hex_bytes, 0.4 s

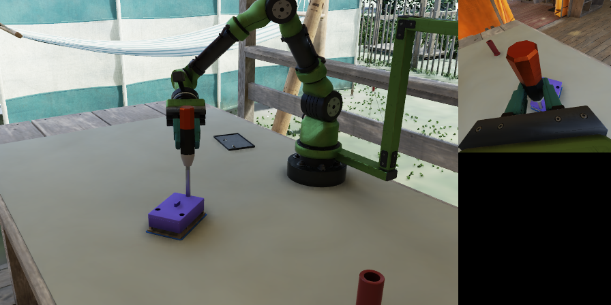R -95 364 1037, 10 48 -87, -99 -1 -12, 33. Camera 548, 0 35 94, 100 -1 0

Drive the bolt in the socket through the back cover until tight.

7EA80A7FD800800800FFF
